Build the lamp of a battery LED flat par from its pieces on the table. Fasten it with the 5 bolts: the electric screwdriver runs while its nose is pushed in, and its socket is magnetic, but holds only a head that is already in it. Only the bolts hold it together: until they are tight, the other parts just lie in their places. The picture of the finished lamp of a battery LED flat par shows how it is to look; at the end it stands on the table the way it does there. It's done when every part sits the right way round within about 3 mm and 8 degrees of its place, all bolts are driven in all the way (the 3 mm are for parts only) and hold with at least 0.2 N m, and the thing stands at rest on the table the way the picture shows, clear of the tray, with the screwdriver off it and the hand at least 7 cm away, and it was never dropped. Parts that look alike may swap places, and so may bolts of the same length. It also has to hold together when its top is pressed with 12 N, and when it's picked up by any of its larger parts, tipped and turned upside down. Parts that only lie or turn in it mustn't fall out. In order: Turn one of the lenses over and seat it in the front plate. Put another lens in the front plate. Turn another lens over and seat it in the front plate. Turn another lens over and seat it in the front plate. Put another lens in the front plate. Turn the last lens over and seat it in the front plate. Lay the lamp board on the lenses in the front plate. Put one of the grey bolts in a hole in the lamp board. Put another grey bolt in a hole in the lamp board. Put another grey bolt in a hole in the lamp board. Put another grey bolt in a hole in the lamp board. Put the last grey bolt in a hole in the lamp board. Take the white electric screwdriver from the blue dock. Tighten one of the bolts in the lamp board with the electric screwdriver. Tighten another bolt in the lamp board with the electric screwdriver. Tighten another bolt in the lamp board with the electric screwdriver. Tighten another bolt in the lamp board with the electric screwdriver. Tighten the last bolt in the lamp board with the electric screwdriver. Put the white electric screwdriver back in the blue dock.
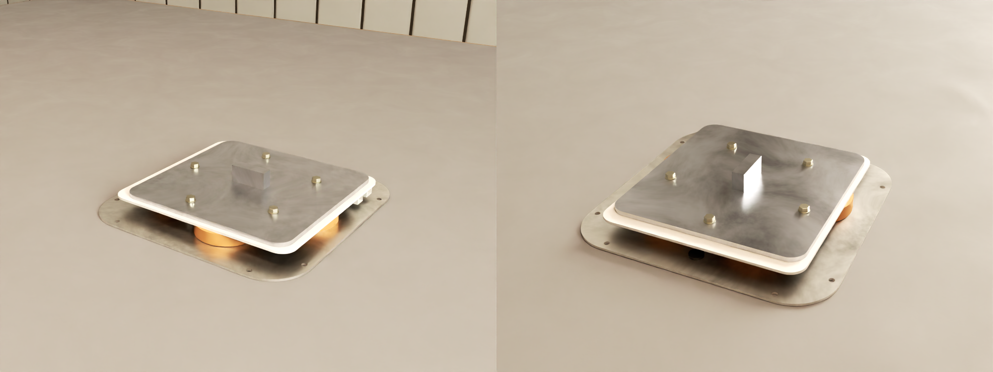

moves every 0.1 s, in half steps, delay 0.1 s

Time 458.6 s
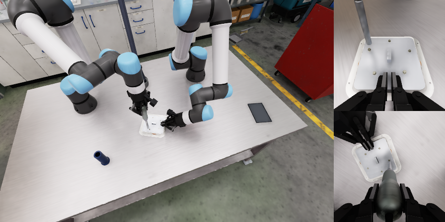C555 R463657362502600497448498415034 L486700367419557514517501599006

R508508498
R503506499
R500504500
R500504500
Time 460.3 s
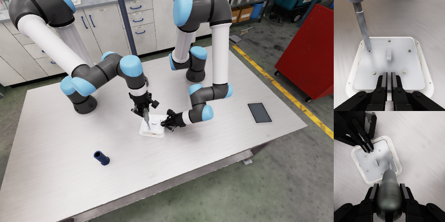C555 R465660361502600497448498415034 L486700367419557514517501599006

R500508500
R500508500
R500508500
R500510500
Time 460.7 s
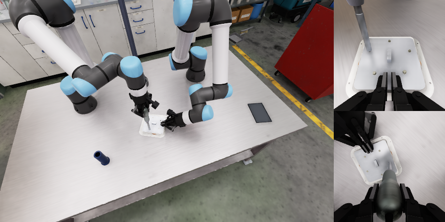C555 R465661361502600497448498415034 L486700367419557514517501599006

hold
R500510500
hold
hold
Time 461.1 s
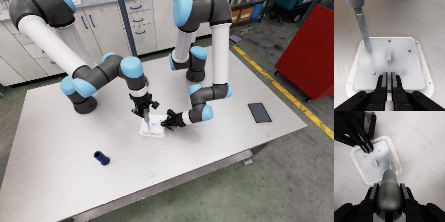C555 R465661361502600497448498415034 L486700367419557514517501599006

R499510502
hold
R500510500
R500510500
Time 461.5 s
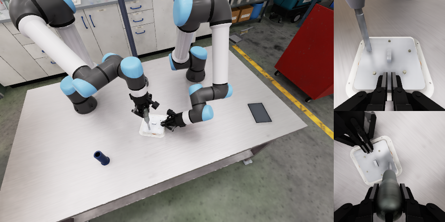C555 R465661361502600496448498415034 L486700367419557514517501599006

R500512500
hold
hold
hold
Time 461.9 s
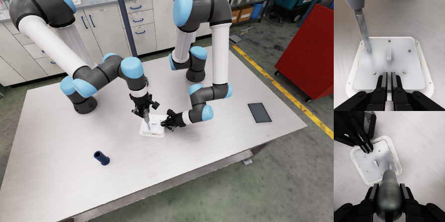C555 R465662361502600497448498415034 L486700367419557514517501599006

hold
hold
hold
hold
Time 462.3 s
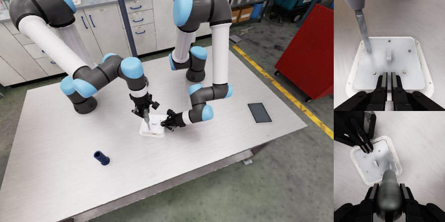C555 R465662361502600497448498415034 L486700367419557514517501599006

hold
hold
R499512502
hold
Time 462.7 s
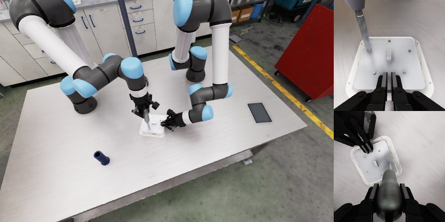C555 R465662361502600497448498415034 L486700367419557514517501599006

hold
R500510500
hold
R500510500
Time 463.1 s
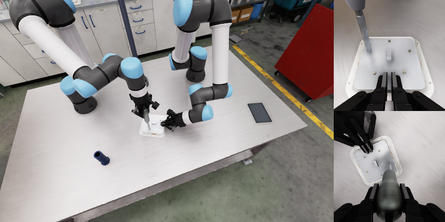C555 R465662361502600496448498415034 L486700367419557514517501599006

R500512500
hold
hold
hold
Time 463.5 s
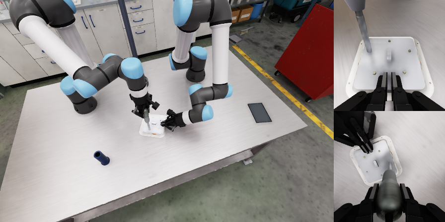C555 R465662361502600497448498415034 L486700367419557514517501599006

hold
hold
hold
hold
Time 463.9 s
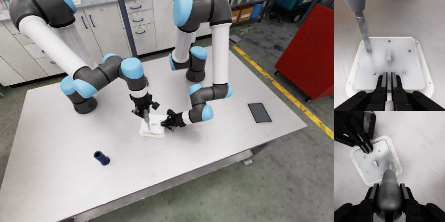C555 R465662361502600497448498415034 L486700367419557514517501599006

hold
hold
R500512500
hold
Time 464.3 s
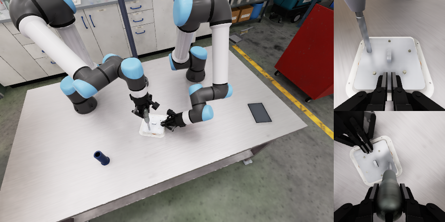C555 R465662361502600497448498415034 L486700367419557514517501599006

hold
hold
hold
hold
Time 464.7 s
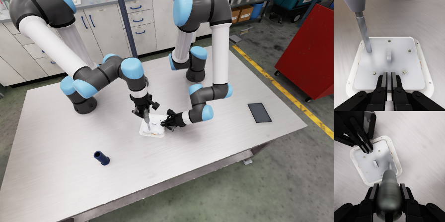C555 R465662361502600497448498415034 L486700367419557514517501599006

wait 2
R499508502
R499504502
R502500501
R502496501
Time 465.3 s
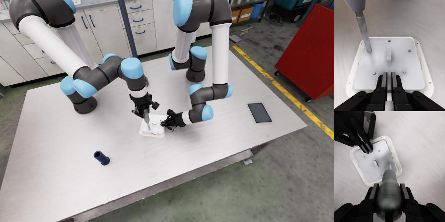C555 R465662361502600496448498415034 L486700367419557514517501599006

R500494500 L501512503
R499494502
R500488500
hold
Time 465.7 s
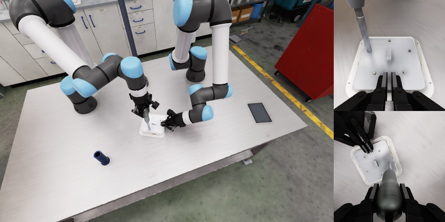C555 R465661361502600496448498415034 L486700367419556514517501599006

L499510502
R500498500
hold
hold
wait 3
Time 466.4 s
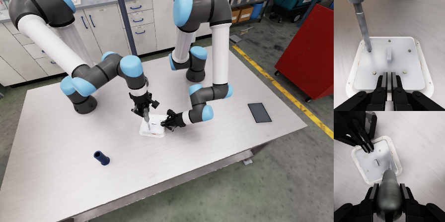C555 R465660361502600497448498415034 L486700367419557514517501599006

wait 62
R500488500
R502474501
R509472508
R521482520
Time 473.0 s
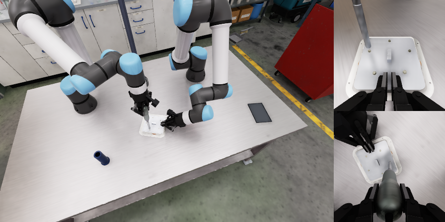C555 R465657361502600497448498415034 L486700367419557514517501599006

R536490533503500502500
R549496546505500503500
R553500548506500501500
R547498542504500500500
